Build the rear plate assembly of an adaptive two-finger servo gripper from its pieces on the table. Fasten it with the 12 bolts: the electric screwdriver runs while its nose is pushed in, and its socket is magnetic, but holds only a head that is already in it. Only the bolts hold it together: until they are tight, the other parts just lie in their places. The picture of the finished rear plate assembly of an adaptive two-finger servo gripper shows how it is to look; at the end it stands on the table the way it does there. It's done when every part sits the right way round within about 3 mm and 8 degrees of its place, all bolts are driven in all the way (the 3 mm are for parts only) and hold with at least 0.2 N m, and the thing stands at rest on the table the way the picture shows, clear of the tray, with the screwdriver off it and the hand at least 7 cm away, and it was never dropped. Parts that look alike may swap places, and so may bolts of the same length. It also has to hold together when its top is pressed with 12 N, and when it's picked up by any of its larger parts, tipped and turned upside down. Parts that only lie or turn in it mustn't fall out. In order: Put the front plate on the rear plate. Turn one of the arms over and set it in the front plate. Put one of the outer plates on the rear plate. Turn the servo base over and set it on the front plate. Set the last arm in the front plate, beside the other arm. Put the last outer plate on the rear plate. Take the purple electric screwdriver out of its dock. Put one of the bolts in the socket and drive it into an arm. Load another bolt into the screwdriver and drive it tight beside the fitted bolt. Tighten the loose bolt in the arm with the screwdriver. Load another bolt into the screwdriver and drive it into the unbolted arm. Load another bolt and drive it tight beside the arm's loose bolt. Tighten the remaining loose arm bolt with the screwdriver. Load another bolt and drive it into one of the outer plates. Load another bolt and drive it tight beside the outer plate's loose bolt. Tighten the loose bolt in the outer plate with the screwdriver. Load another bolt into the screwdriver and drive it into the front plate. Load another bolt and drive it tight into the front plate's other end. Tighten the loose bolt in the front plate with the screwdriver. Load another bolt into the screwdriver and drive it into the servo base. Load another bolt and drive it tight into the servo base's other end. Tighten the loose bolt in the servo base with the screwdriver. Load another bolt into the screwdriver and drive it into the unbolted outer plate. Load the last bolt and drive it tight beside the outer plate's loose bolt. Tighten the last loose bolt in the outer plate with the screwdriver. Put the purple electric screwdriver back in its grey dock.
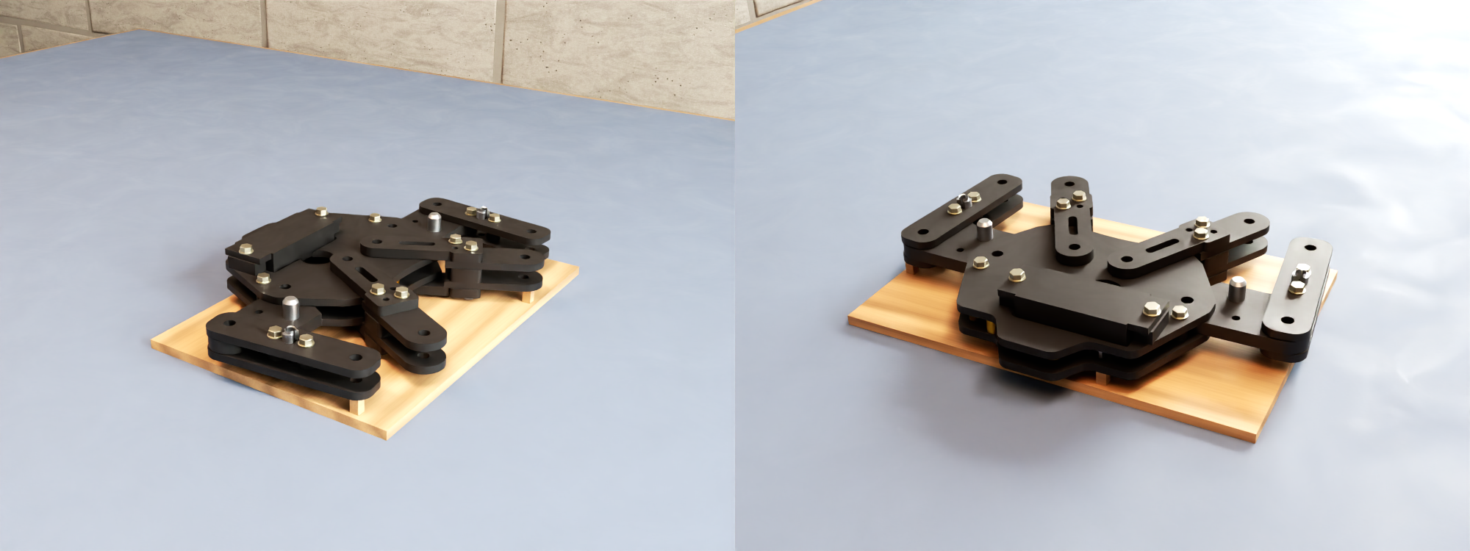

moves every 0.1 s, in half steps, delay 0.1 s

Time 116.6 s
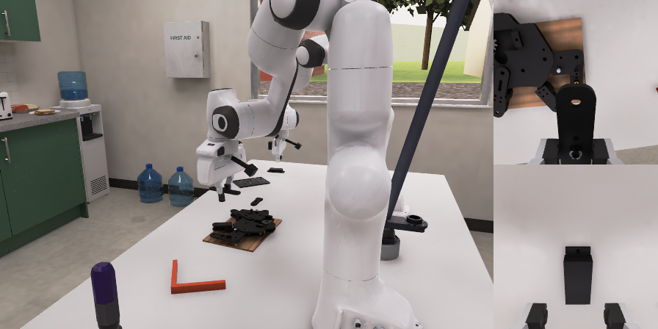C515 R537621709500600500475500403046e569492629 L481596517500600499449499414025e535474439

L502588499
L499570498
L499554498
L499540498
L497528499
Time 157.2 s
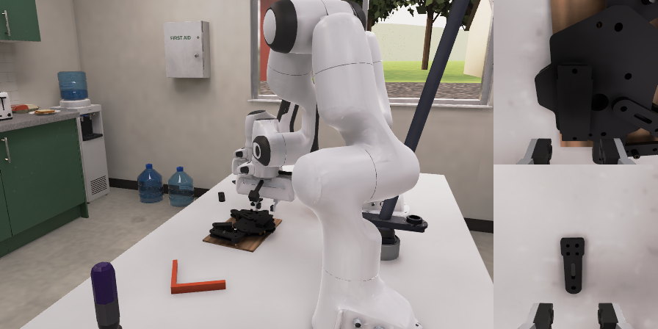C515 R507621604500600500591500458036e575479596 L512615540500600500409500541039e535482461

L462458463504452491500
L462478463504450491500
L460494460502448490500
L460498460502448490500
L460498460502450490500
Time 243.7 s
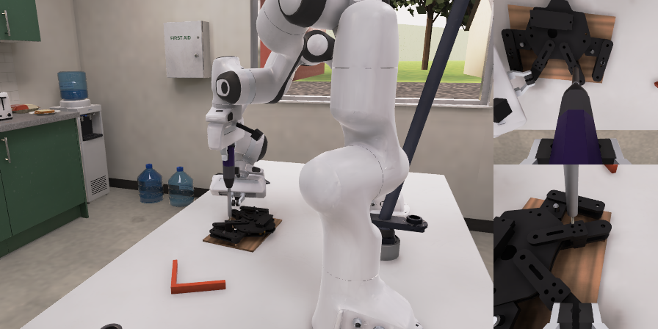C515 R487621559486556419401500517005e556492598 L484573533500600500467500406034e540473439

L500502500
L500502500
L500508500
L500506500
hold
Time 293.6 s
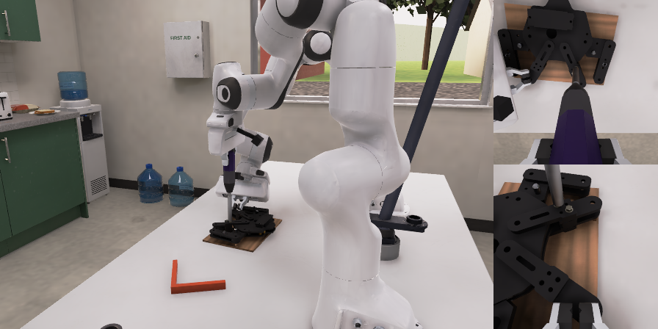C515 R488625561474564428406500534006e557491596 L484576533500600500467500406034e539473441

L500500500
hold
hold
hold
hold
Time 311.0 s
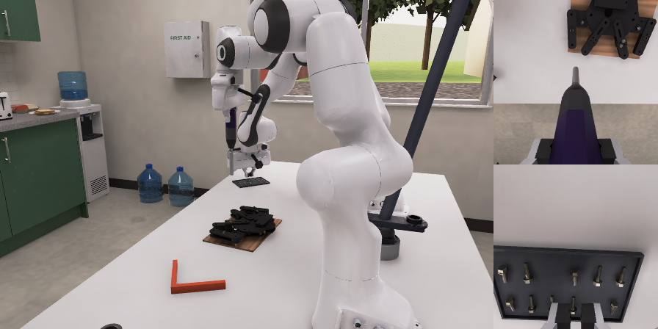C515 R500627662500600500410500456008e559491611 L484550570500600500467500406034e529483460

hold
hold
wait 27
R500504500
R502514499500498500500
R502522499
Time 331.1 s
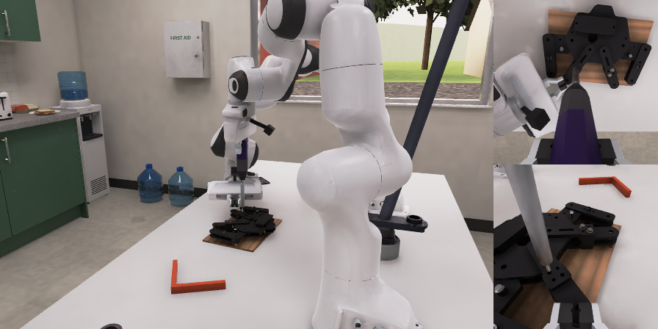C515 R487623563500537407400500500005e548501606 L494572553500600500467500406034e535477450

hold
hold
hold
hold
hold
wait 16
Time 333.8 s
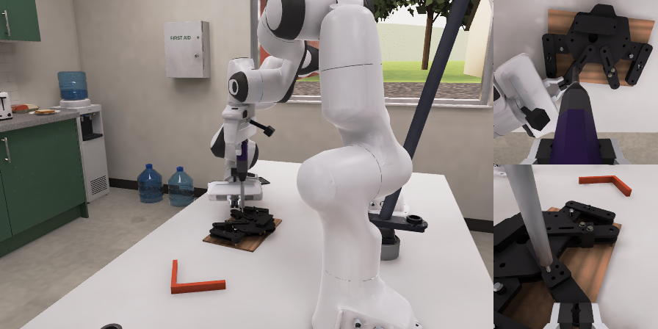C515 R487624563500537407400500500005e548502607 L494574554500600500467500406034e535477451

hold
hold
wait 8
L499498503
L499500503
hold
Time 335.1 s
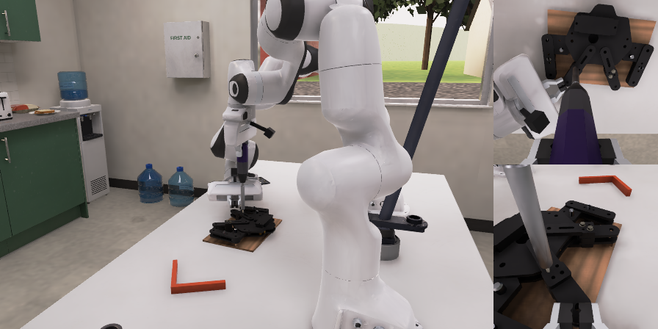C515 R487624563500537407400500500005e548502607 L494575554500600500467500406034e535477451

L499502498
L499506498
L500508500
hold
hold
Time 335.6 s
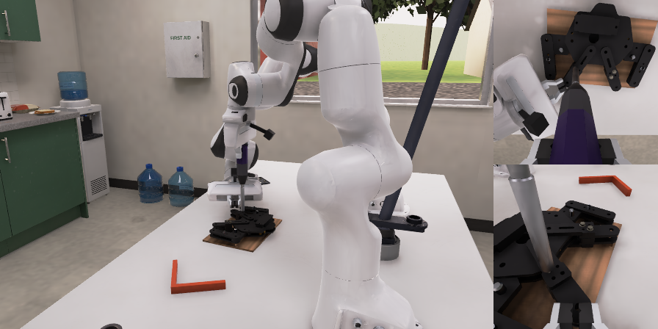C515 R487624563500537407400500500005e548502607 L494576554500600500467500406034e534478452

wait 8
L500502500
R500502500 L500504500
L500508500
R500502500 L500510500
R500502500 L500510500
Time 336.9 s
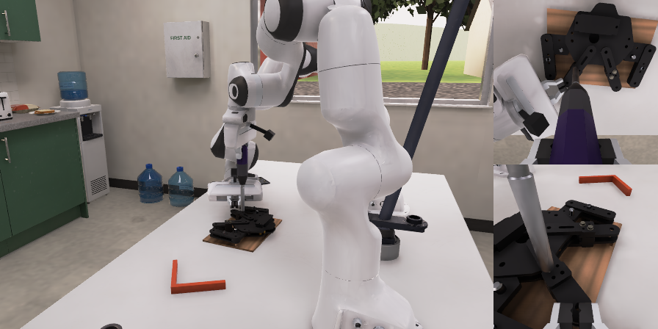C515 R487624563500537407400500500005e548502607 L494577554500600500467500406034e534478452

L500510500
R500504500
hold
R503504501
hold
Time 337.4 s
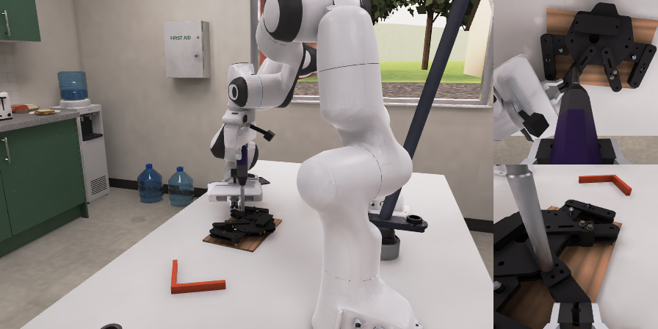C515 R487625563500537407400499500005e547502607 L494577554500600500467500406034e534478452

R500506500
hold
hold
hold
hold
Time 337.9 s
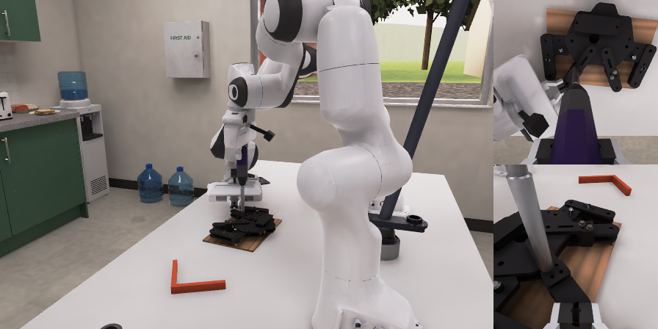C515 R486625563500537407400499500005e547503607 L494577554500600500467500406034e534478452

hold
hold
hold
hold
hold
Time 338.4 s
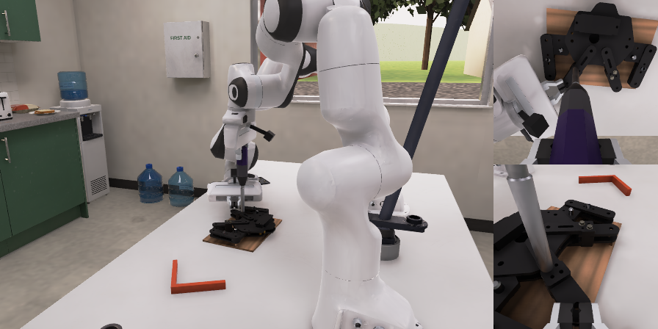C515 R486625563500537407400499500005e547503607 L494577554500600500467500406034e534478452

hold
hold
hold
hold
hold
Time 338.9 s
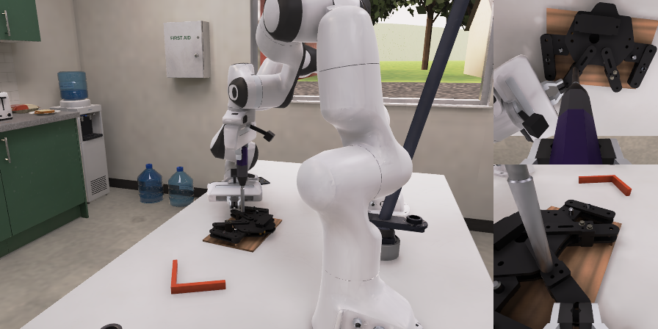C515 R486625563500537407400499500005e547503607 L494577554500600500467500406034e534478452

hold
hold
hold
hold
hold
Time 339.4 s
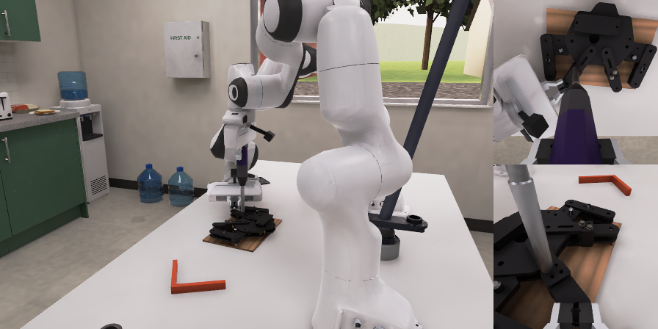C515 R486625563500537407400499500005e547503607 L494577554500600500467500406034e534478452

hold
hold
hold
hold
hold
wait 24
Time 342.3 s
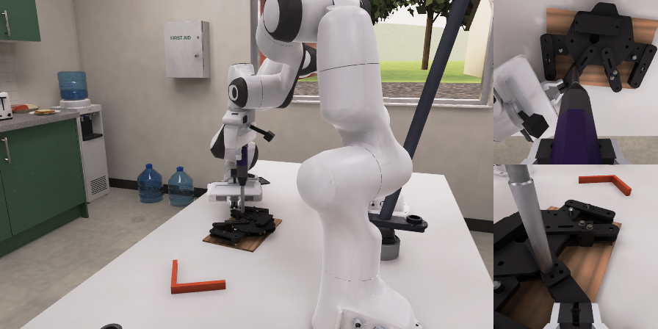C515 R486625563500537407400499500005e547503607 L494577554500600500467500406034e534478452

hold
L499500498
L499494498
L499486498
L500478500
L500470500
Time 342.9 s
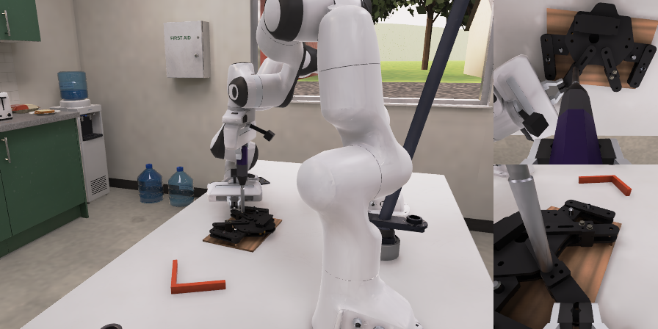C515 R486625563500537407400499500005e547503607 L494576553500600500467500406034e534478452

L500472500
R502492504 L498474501
R503474510 L499474503
R500452518503498505500 L501474502
R502444524506494511500 L501474502
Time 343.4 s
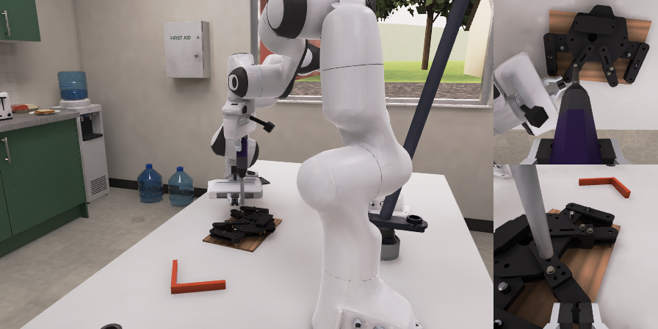C515 R487621565500538407400499500005e549501607 L494569554500600500467500406034e536477450

R503456535510488527500 L498474501
R504480546515480542500 L498472501
R505496552517474550500 L499472503
R507500551518472551500 L501474502
R506502554520470550500 L500476500
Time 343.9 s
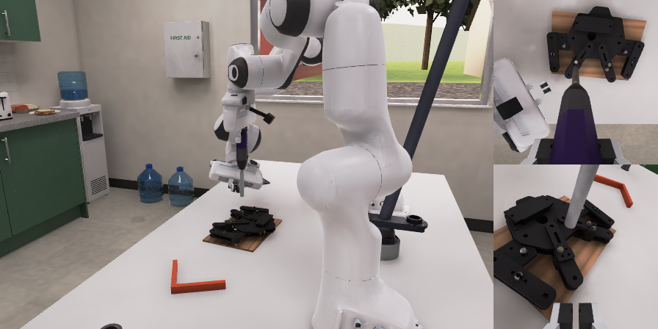C515 R488614576500549413407467481005e557492607 L494563554500600500467500406034e537476448

R505502552522468550500 L497474504
R505502552521466548500 L496474505
R505502552520464546500 L496474505
R506502554521464543500 L497474506
R506500554520462542500 L496474509
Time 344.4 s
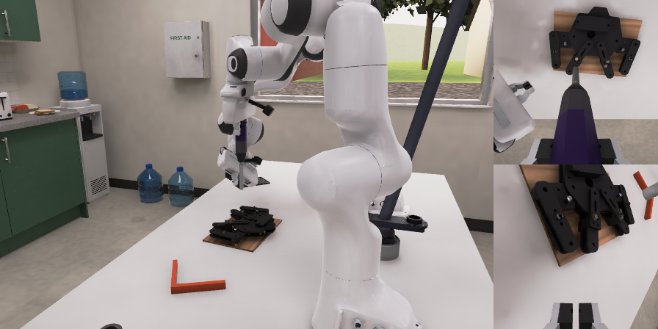C515 R490614590500564424442438447005e561489607 L493557555500600500467500406034e537475447

R506500554520460542500 L496476509
R506502554521458539500 L494478510
R507502551522456538500 L493480513
R507502551522456536503 L490482515
R505500552519456535500 L489486517
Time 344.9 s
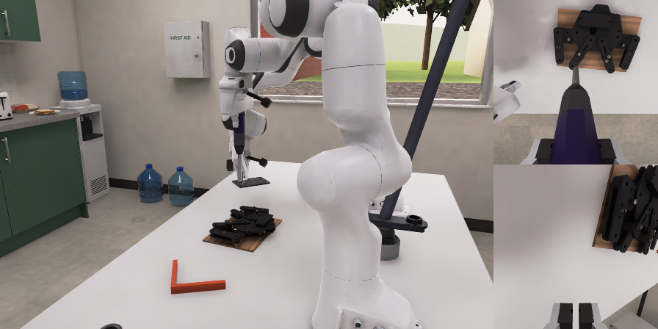C515 R491615604501578437494438422005e565486608 L491551558500600500467500406034e536476448

R506500554520454533500 L490490519
R506500554520452530500 L491496521
R505500552520450530503 L491496521
R505502552520450528500 L489496522
R503502553520448525500 L488498520
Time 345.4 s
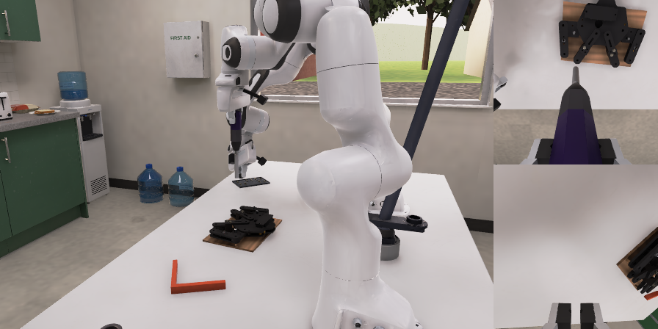C515 R493615619500588453548459422007e568485609 L488550563500600500467500406034e534478453

R503502553521448523500 L488498520
R505502552520448521500 L489498522
R508502553521446518500 L491498521
R508502553521444518500e502498499 L492500515
R506500554520444516500 L495498512
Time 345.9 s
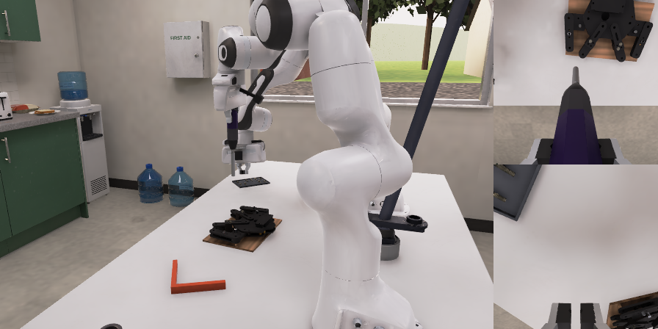C515 R494615633500596471587485453007e570484611 L485550568500600500467500406034e530481458

R506500554520444512500 L496496509
R506502554521444509500 L498496505
R506504554521444509500 L499498503
R505510552520446508500
R505516547519450506500
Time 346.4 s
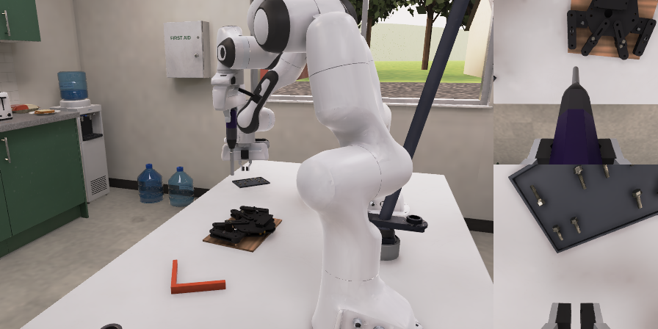C515 R496616648500599489600500504007e570484612 L485550570500600500467500406034e529483459

R504528537515460503500
R502538526512472501500
R500540513506484499500
R500532504503494501500
R501524502
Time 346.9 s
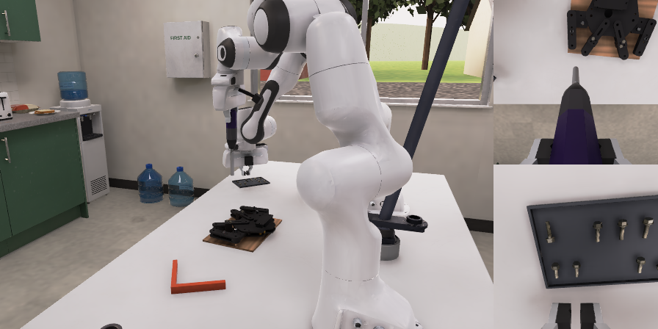C515 R496624656501600500594500533007e565489616 L485550570500600500467500406034e529483459

R500520500
hold
R500504500
hold
hold
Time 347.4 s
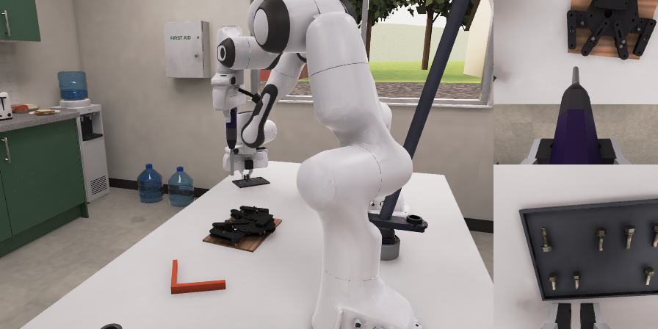C515 R496627656500600500594500533007e563491618 L485550570500600500467500406034e529483459

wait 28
R500506500
R500516500500498500500
R502524499500496500500
R502522499
R500516500
R500512500
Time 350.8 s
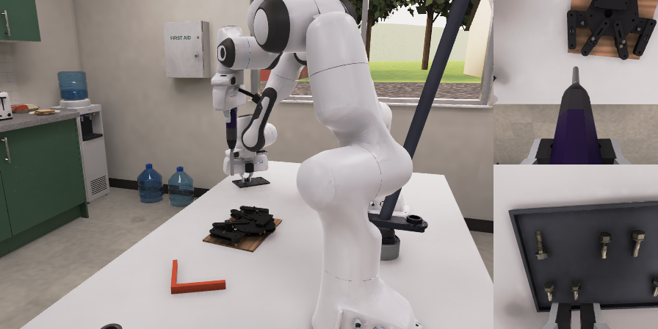C515 R497632656500600500594500534007e561493619 L485550570500600500467500406034e529483459

R502510499
R500508500
R500506500
hold
R500504500
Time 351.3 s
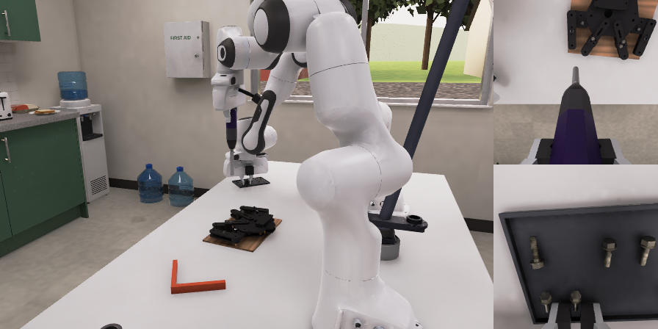C515 R497634656500600500594500534007e560495620 L485550570500600500467500406034e529483459

R499504498
R501504497500500500497
hold
hold
hold
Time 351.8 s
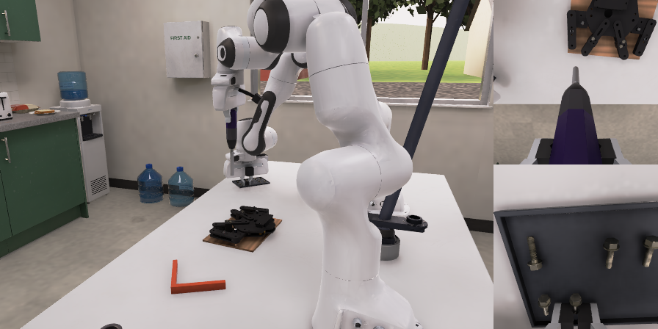C515 R497635655500600500594500534003e559495620 L485550570500600500467500406034e529483459

hold
R500500500500500500497
hold
hold
R500500500500500500504
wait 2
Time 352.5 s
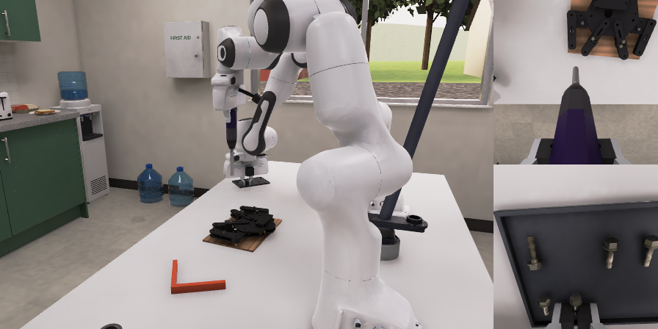C515 R497635655500600500594500534003e559495620 L485550570500600500467500406034e529483459

hold
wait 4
R500494500500500500490
R500478500
R498456501
R499434503
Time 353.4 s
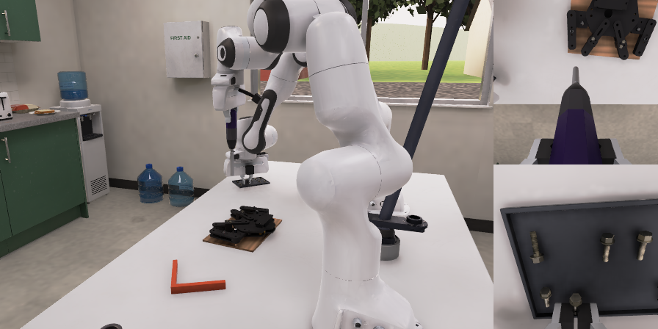C515 R497632655500600500594500534003e560494619 L485550570500600500467500406034e529483459

R501426497496508500500
R500424484489526501500
R499436473483544502500
R497458470480554501500e524478478
R498480467475560500500
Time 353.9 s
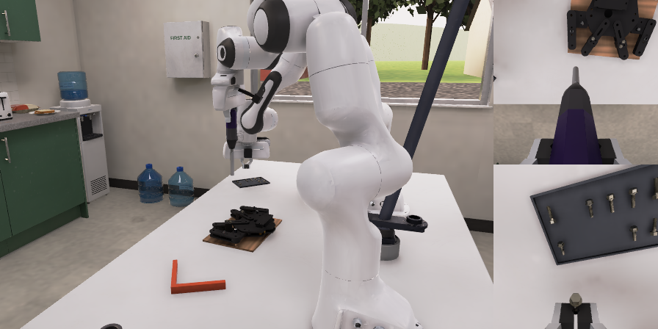C515 R497614652497600492599504511003e571484614 L485550570500600500467500406034e529483459

R497490465474560498500
R499492469475560495500
R498494467474558494500
R499494469473558492500
R499492469471558488500
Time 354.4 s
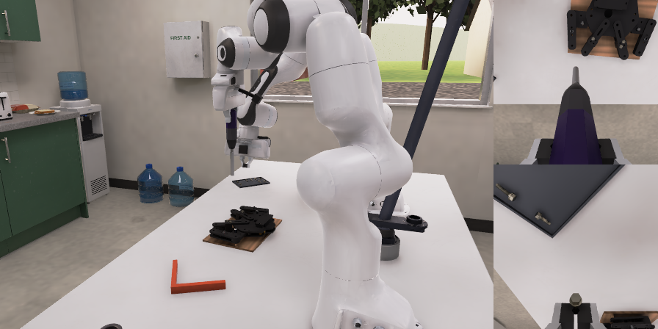C515 R496611643490596473589496455003e574482612 L485550570500600500467500406034e529483459

R498492467470556486500
R498490467470554486500
R500490466470554482500
R498490467469552480500
R497492465468550478500
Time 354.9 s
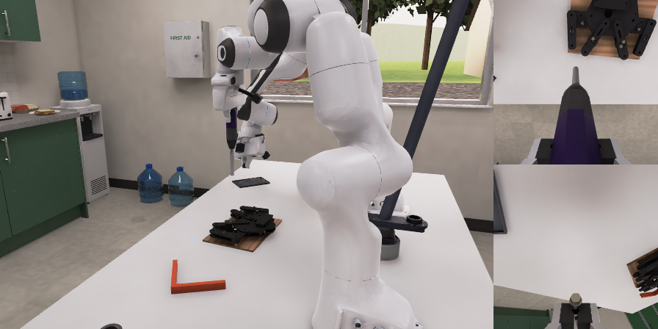C515 R496609633484587454552468421003e575481611 L485550570500600500467500406034e529483459

R498494467467550477500
R498494467466548475500
R501496468465548473500
R501496468466546470500
R498498467465544469500
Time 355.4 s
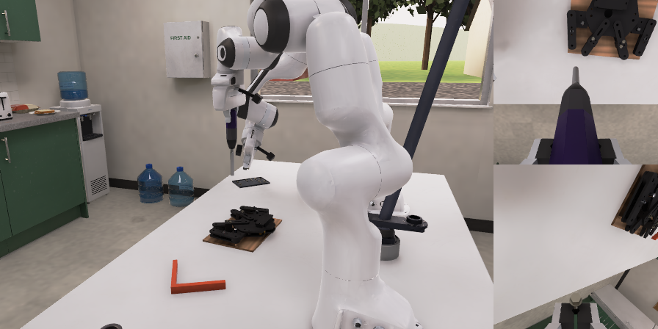C515 R496607624478575438501436423003e575481612 L485550570500600500467500406034e529483459

R496498468464542467500
R499498469463540465500
R499496469463538465500
R499498469462536463500
R498500467461534462500
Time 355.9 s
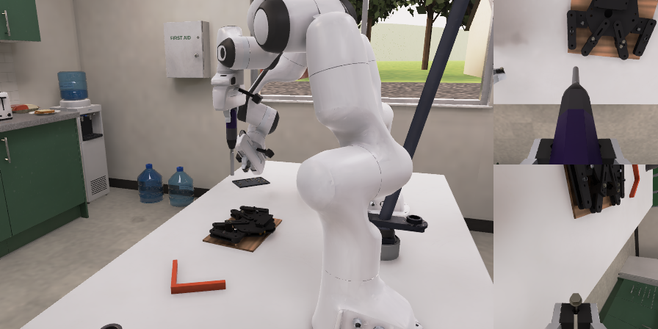C515 R495606615473559424452423457003e573483614 L485550570500600500467500406034e529483459

R498502467460530460500
R498500467460528458500
R499498469461528457500
R499498469461526457500
R500500466460522455500
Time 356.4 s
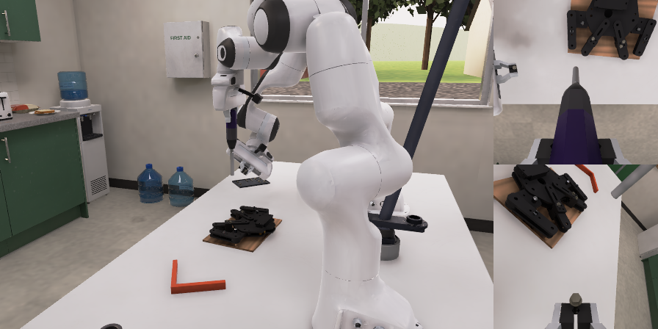C515 R494606606469541414418443502003e570486616 L485550570500600500467500406034e529483459

R499498464459520454500 L502498508
R498498462459518454500 L509496525
R494498460462514459500 L515498537
R492498455468510465500 L518496547
R489496454477508474500 L515498544
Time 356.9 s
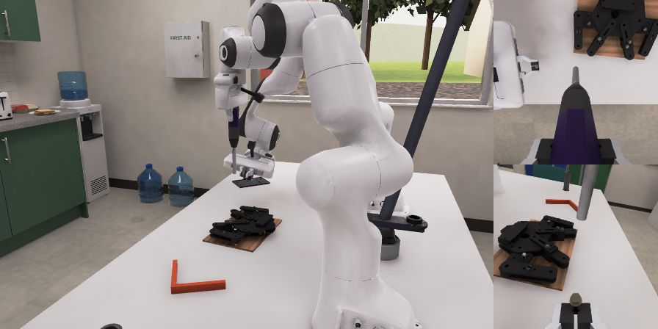C515 R494606597467523408406483529003e565490619 L487550575500600500467500406034e528485463

R492498459487504484500 L514498538
R492498468494502494500 L509498529
R492496477 L508498523
R495496482 L506496515
R496498488 L503496510
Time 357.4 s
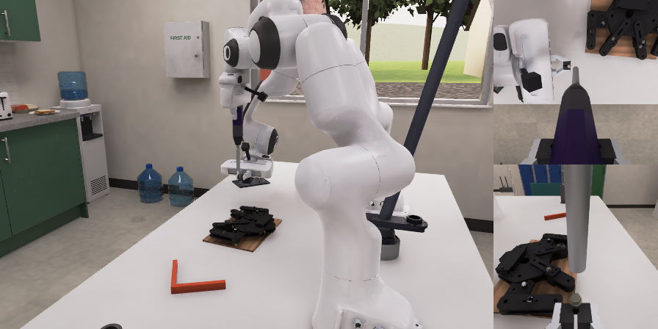C515 R491605587466517407406500534003e563491617 L490550584500600500467500406034e527490470

R498500492 L502498508
hold
hold
hold
hold
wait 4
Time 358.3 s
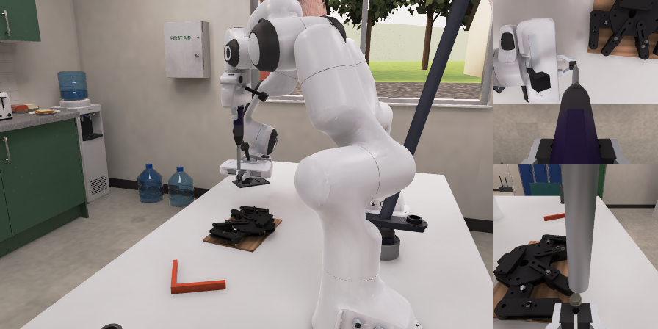C515 R491605586466517407406500534003e563491617 L490550586500600500467500406034e527492471

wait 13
L500504500
L502512499
L502514499
L500508500
L500504500
L500504500
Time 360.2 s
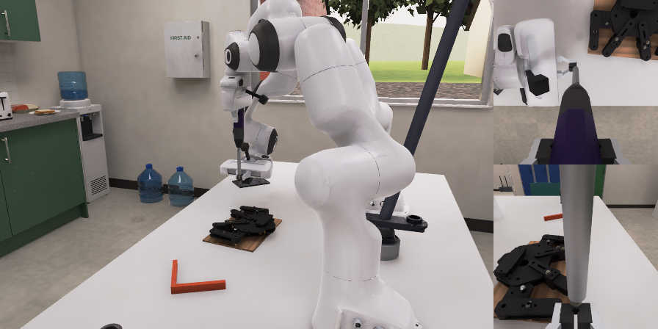C515 R491605586466517407406500534003e563491617 L490552586500600500467500406034e527492471

L500504500
L500504500
L500506500
L500508500
L500510500
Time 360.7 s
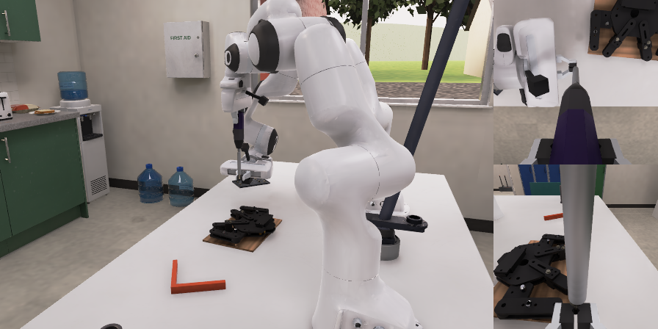C515 R491605586466517407406500534003e563491617 L490553586500600500467500406034e527492471

L502510499
hold
hold
hold
hold
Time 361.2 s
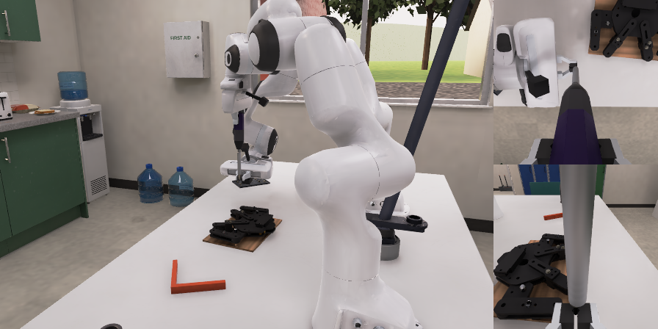C515 R491605586466517407406500534002e563491617 L491554586500600501467500406034e527491471

hold
hold
hold
hold
hold
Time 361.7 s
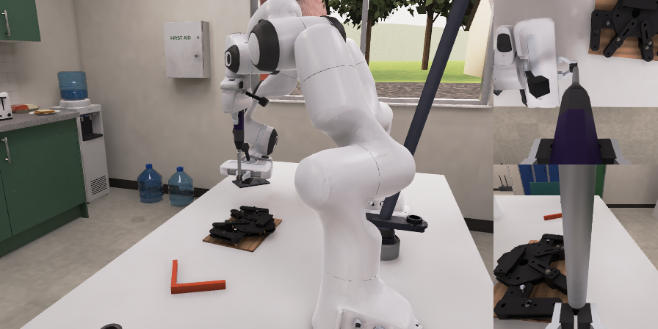C515 R491605586466517407406500534003e563491617 L491554586500600501467501406034e527491471

hold
hold
hold
hold
hold
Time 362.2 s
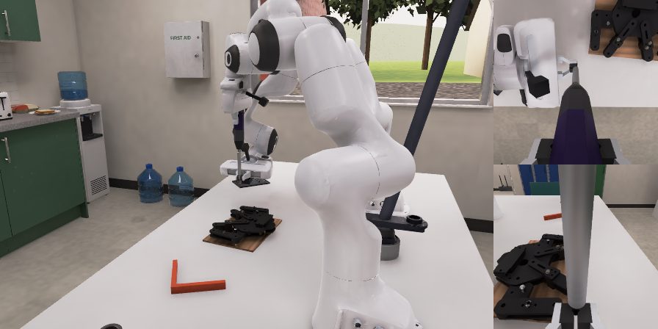C515 R491605586466517407406500534003e563491617 L491554586500600501467501406034e527491471

L499508498
hold
L499510498
hold
hold
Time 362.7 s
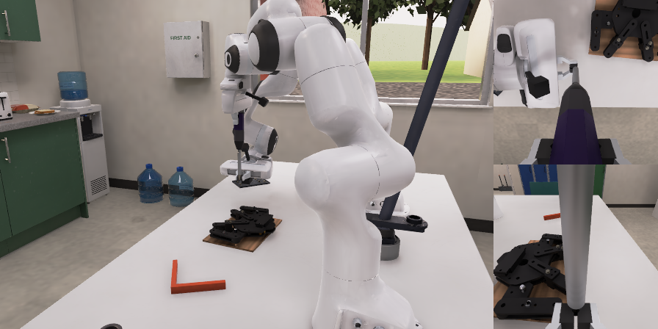C515 R491605586466517407406500534002e563491617 L491554586500600501467501406034e527491471

L500506500
L500500500
hold
hold
hold
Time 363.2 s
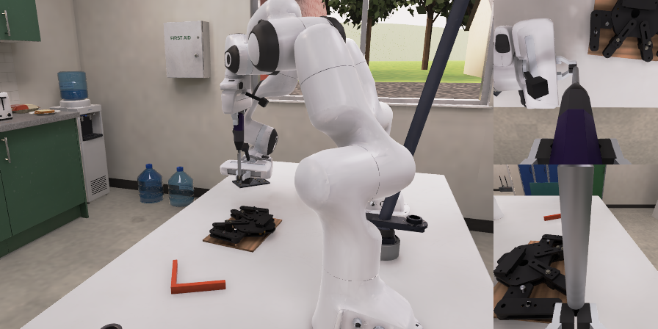C515 R491605586466517407406500534002e563491617 L491554586500600500467500406034e526492471

hold
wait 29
R500498500500500500514 L498500501
R500498500500500500509 L498496501
L500494500
L500490500
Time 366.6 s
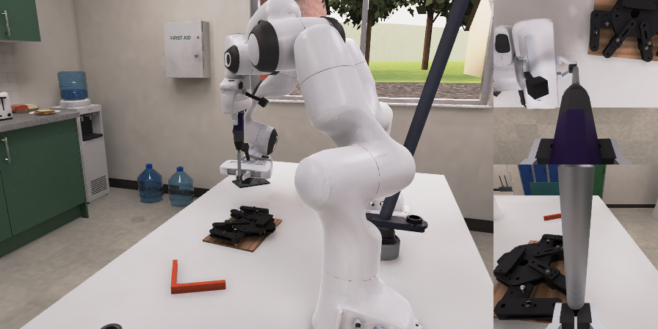C515 R491605586466517407406500534008e563491617 L490554586500600500467500406034e526492472

R502502504500498500500 L500482500
R504504507502498499500 L501470497
R503506505504496500500 L500464484
R498508492509492500500 L499464460
R493512479511486499500 L498478433
